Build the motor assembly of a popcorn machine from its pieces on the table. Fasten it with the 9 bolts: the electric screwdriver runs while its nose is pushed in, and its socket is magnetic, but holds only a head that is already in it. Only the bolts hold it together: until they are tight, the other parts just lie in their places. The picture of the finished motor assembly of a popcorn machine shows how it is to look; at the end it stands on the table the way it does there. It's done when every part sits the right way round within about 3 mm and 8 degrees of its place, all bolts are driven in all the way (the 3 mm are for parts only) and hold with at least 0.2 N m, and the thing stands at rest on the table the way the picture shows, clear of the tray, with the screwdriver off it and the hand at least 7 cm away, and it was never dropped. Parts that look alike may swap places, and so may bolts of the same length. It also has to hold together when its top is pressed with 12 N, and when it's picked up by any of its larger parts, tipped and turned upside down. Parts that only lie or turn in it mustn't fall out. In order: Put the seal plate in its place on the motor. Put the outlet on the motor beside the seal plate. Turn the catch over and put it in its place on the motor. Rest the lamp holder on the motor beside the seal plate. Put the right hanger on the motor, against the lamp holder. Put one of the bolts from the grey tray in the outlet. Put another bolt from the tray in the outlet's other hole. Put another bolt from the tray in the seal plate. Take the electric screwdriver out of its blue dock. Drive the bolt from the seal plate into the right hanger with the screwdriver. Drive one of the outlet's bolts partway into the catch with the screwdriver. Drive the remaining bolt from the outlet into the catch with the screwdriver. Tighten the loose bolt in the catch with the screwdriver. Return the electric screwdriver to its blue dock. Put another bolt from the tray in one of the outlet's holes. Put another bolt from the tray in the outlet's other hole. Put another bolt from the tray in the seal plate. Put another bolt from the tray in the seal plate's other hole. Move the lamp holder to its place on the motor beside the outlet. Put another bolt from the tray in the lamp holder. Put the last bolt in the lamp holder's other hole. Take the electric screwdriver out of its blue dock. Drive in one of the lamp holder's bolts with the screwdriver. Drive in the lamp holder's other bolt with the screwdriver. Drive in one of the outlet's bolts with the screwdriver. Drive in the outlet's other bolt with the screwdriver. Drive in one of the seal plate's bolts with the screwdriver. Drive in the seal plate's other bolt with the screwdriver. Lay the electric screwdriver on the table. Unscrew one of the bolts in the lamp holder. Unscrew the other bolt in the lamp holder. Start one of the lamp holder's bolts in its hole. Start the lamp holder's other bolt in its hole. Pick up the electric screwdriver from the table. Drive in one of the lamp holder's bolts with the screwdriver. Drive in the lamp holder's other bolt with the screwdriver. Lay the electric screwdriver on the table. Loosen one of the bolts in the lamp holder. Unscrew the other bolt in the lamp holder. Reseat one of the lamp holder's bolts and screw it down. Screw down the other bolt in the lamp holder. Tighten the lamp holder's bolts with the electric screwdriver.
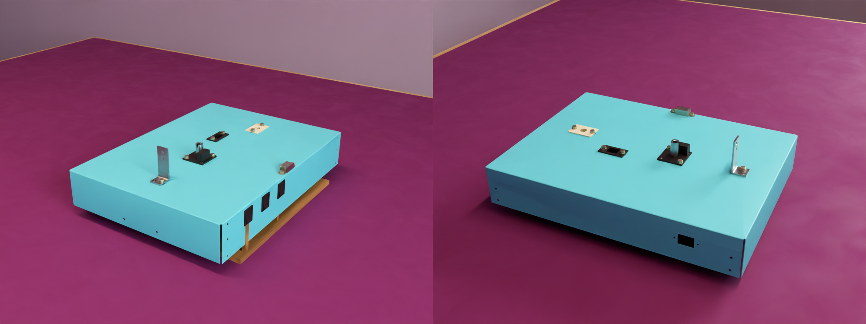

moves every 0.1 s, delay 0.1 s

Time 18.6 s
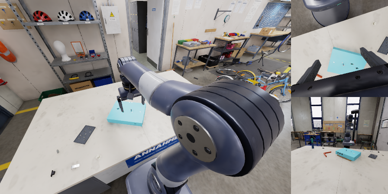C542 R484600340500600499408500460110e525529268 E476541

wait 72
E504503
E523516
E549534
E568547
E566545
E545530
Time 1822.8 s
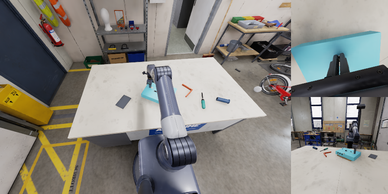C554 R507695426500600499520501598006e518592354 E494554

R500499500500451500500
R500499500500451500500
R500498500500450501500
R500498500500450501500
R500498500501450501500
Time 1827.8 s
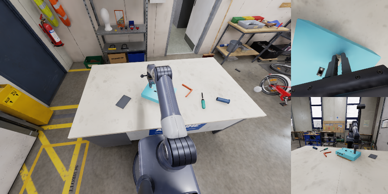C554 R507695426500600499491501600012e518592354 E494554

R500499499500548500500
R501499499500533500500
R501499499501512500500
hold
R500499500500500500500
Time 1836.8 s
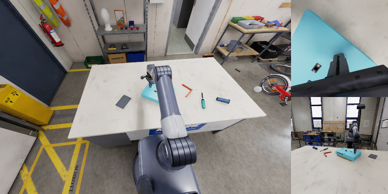C554 R507695426500600500443500582005e518592354 E494554

R501501499500450500500
R501500499500451500500
R501500499500451500500
R501500499500450500500
R501500500500450500500
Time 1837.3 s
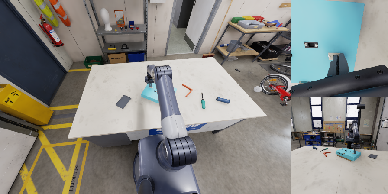C554 R508695426500600500400500492005e518591354 E494554

R501500500500450500500
R501501500500450500500
R501501500500451499500
R501501499500449499500
R501501499500449500500
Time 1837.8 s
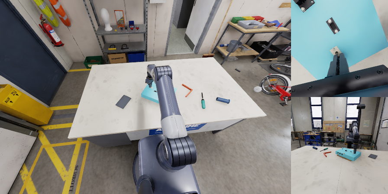C554 R508695426500600499449499414005e518592355 E494554

R500501499500450500500
R500501499500450500500
R500501499500451500500
R499501499500450500500
R499501499500463500500
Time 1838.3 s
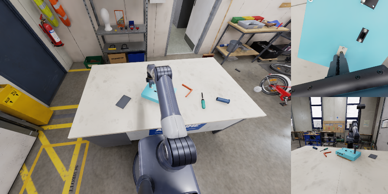C554 R507695426500600499531499405005e518592355 E494554

R499501499500484501500
hold
hold
R499501499501500500500
hold
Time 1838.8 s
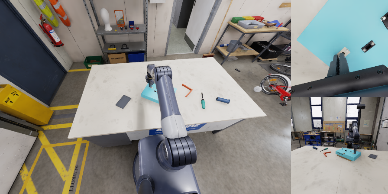C554 R507695426500600499561499421005e518592355 E494554

hold
hold
hold
hold
hold
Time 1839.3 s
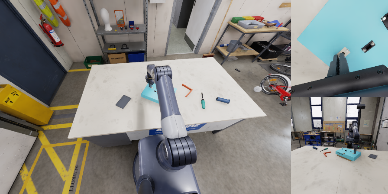C554 R507695426500600499562500421005e518592354 E494554

hold
hold
hold
hold
hold
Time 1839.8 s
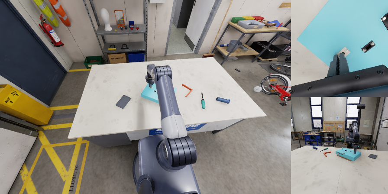C554 R507695426500600499562500421005e518592354 E494554

hold
hold
hold
hold
hold
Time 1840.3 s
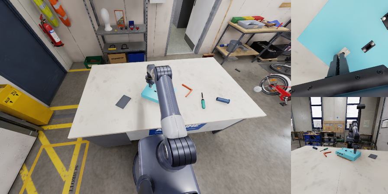C554 R507695426500600499562500421005e518592354 E494554

hold
hold
hold
hold
hold
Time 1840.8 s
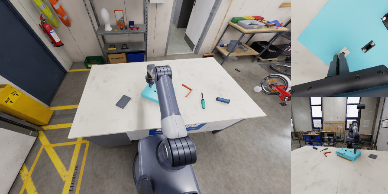C554 R507695426500600499562500421005e518592354 E494554

hold
hold
hold
hold
hold
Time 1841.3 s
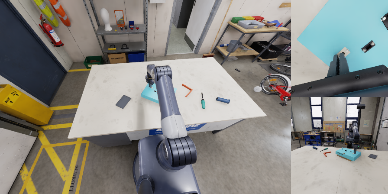C554 R507695426500600499562500421005e518592354 E494554

hold
hold
hold
hold
hold
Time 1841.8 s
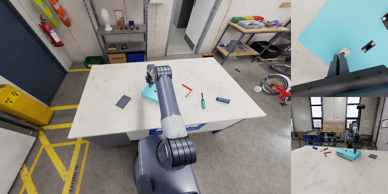C554 R507695426500600499562500421005e518592354 E494554

hold
hold
hold
hold
R499501499500501500514
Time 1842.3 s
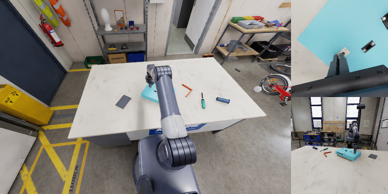C554 R507695426500600499562500421005e518592354 E494554

R499501499500501500507
hold
hold
hold
R501498499500513501500
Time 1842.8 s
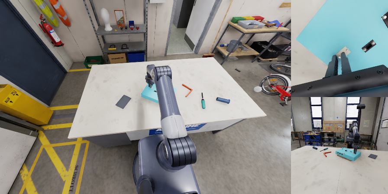C554 R507695426500600499561499421012e518592354 E494554

R501498499500534501500
R501498500500546500500
R500499500500549500500
R500499499500551500500
R500500499500551500500
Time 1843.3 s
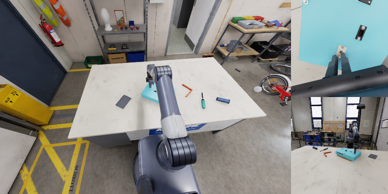C554 R507695426499600499495499400012e518592354 E494554

R500499499500550500500
R501499499500549500500
R501499500500550500500
R501499500500550500500
R501499499500550500500
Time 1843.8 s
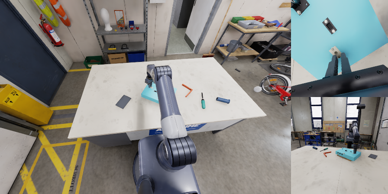C554 R507695426500600500421500439012e518592354 E494554

R501499499500550500500
R501500499500550500500
R501500499500550500500
R501499499500550500500
R501499499501549500500
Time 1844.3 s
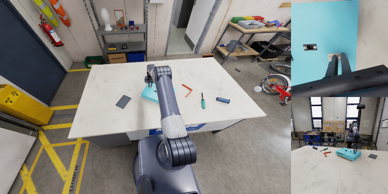C554 R507695426500600499408501539012e518592354 E494554

R501499499501550500500
R500499499500549500500
R500499499500549500500
R500500499500549500500
R501499499500550500500
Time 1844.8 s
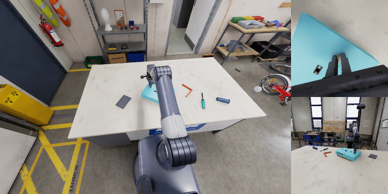C554 R507695426501600499468501595012e518592354 E494554

R501499499500550500500
R500499499501537500500
R500499499501516500500
hold
hold
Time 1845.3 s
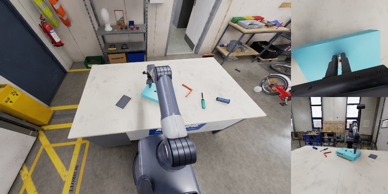C554 R507695426500600499538500592012e518592354 E494554

hold
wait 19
R501499499500500500488
hold
hold
hold
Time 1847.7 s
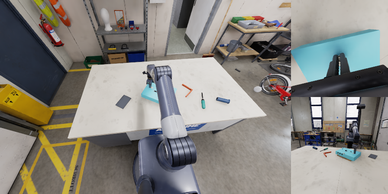C554 R507695426501600499538500593006e518592354 E494554

hold
hold
hold
hold
hold
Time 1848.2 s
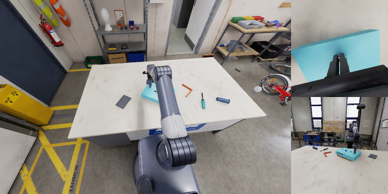C554 R507695426501600499538500593006e518592354 E494554

hold
hold
hold
R500499499500495500500
R500499499500477500500
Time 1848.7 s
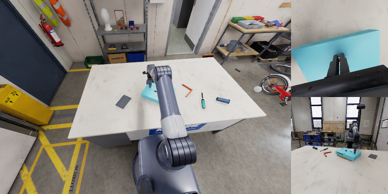C554 R507695426501600499537500593006e518592354 E494554

R500499499500459500500
R500499499500452501500
R500499499500451501500
R500499499500451500500
R500499499500449500500
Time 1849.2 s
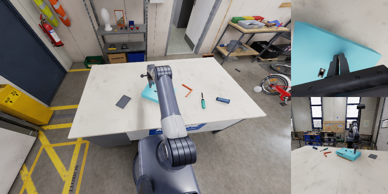C554 R507695426500600500469500595006e518591354 E494554

R500499499500450500500
R500499500500450500500
R500499500500451500500
R500499499500450500500
R501499499500450500500
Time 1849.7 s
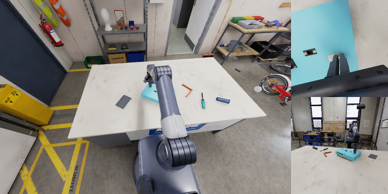C554 R507695426500600500404500529006e518592354 E494554

R501499499500451500500
R501499499500451500500
R500499499500451500500
R500499499500450500500
R500499499500450500500
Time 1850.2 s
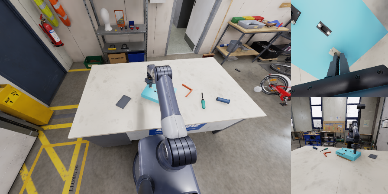C554 R508695426500600500421500439006e518591354 E494554

R500499499500450500500
R500499499500450500500
R501499499500450500500
R501499499500451500500
R501499499500450500500
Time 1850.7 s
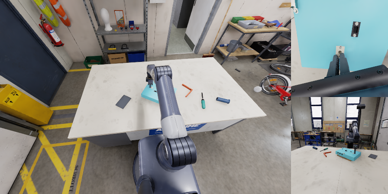C554 R507695426500600499513500401006e518591354 E494554

R501499499500455500500
R501499499500474500500
R501499499500492500500
hold
hold
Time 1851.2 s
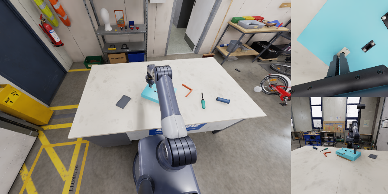C554 R507695426499600499561500421006e518591354 E494554

hold
hold
R501499499500500500514
R501499499500500500506
hold
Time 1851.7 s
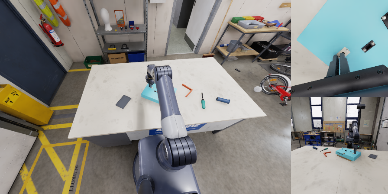C554 R508695426499600499561500421016e518591354 E494554

R500499499500515500500
R500499499500536500500
R500499499500546500500
R500499499500549500500
R500499499500550500500
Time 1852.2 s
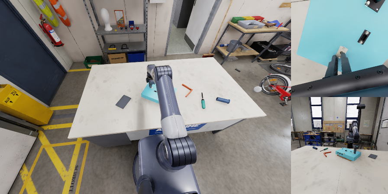C554 R507695426500600499512499401012e518591354 E494554

R501499499500550500500
R501499499500550500500
R501499499500550500500
R501500499500550500500
R501500499500550500500
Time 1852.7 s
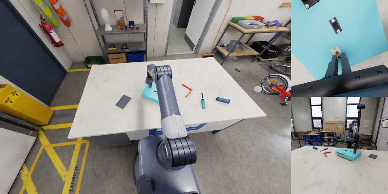C554 R508695426500600500432500427012e518591354 E494554

R500499499500549500500
R500499499500549500500
R501499500500549500500
R501499500500550500500
R500499499501550500500
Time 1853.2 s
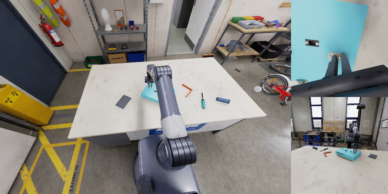C554 R508695426500600499401500513012e518592354 E494554

R500499499501549500500
R500499500500550500500
R501500500500550501500
R500499499501550500500
R499498499500549500500
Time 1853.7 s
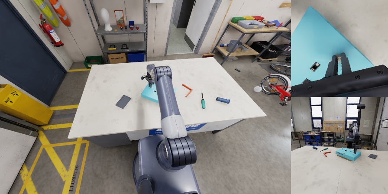C554 R507695426500600499462501592012e518592354 E494554

R499499499500549500500
R501499499500549500500
R501498499500534500500
R501499499500515500500
hold
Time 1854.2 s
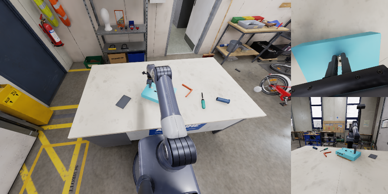C554 R507695426500600499537501593012e518592354 E494554

R501499499
hold
hold
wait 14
R500499499501500500488
hold
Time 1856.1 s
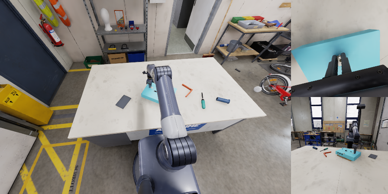C554 R507695426500600499538501592009e518591354 E494554

hold
R501500499
hold
hold
hold
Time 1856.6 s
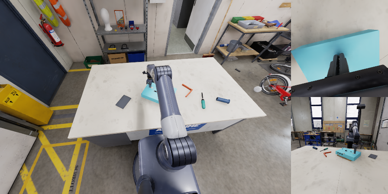C554 R507695426500600500538500592005e518591354 E494554

hold
hold
hold
hold
hold
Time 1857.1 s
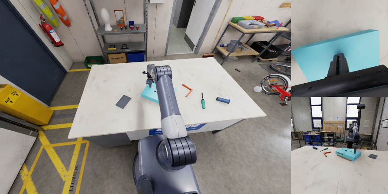C554 R507695426500600500538500592005e518591354 E494554

hold
R501500499500495500500
R501500499500477500500
R501500499500459500500
R502501499500451500500
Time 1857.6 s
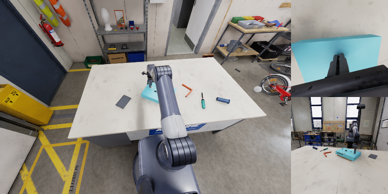C554 R507695426500600500507500600005e518591354 E494554

R502501499500449500500
R501501499500449500500
R501501500500450499500
R500501500500450499500
R500501500500449500500
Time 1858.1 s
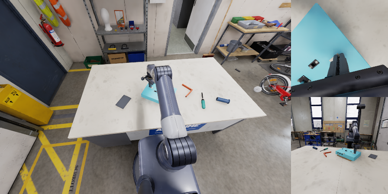C554 R507695426500600500422500563005e518592354 E494554

R500501500500449500500
R500500499500450500500
R500500499500450500500
R500500499500450500500
R500501499500449500500
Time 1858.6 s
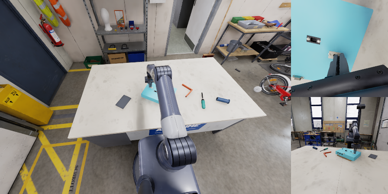C554 R507695426500600499402500483005e518591354 E494554

R500501500500450501500
R500501500500449501500
R500501500501449500500
R500501500501449500500
R500501500500449500500
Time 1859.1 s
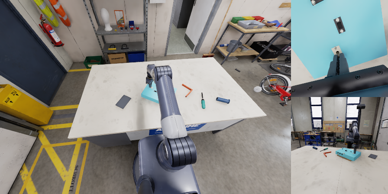C554 R508695426500600499466499406005e518591355 E494554

R500500500500449500500
R500500500501450500500
R499500500501450500500
R499501499500454500500
R499501499500473501500
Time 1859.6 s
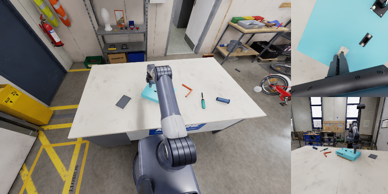C554 R507695426500600499548499412005e518592354 E494554

hold
hold
hold
hold
hold
